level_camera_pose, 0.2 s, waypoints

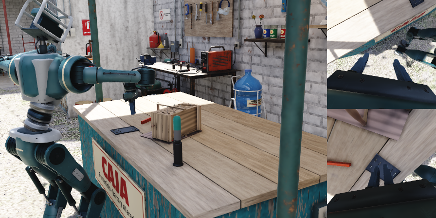R -191 481 1896, 6 100 -2, -21 0 -98, 12. L -658 326 2193, 33 94 -9, -26 0 -96, 69. Base. Camera 599, -1 24 97, 100 3 0
R452620724506600498479500402012 L336581798533594491474500404069 B500500500

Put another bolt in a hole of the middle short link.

R443625726492600504454499411012 L335582798532594492475500403069
